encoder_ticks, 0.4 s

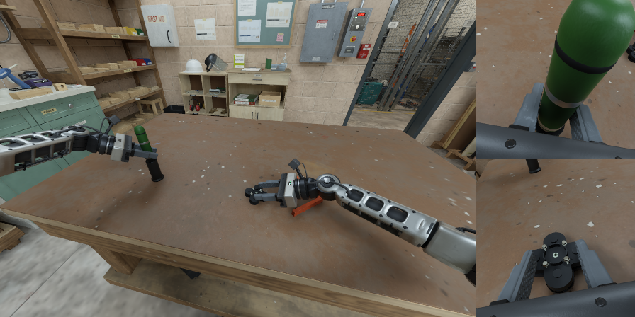R joints 53 40 -70 85 -58 35 -69, 521 -41 32, 25 88 -40, 96 -27 0, 50. L joints 89 57 -107 52 -15 60 89, 601 360 119, 47 -73 -50, -84 -54 -1, 32. Torso joints 310. Base. Camera 126 7 440, 82 6 -57, 8 -100 0
2646,2503,1254,3010,1390,2447,1264,50,3056,2693,829,2635,1873,2731,3064,32,310,0,0,2048

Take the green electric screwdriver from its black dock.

2647,2500,1240,3002,1377,2448,1269,50,3089,2700,824,2647,1855,2739,3095,21,309,0,0,2048
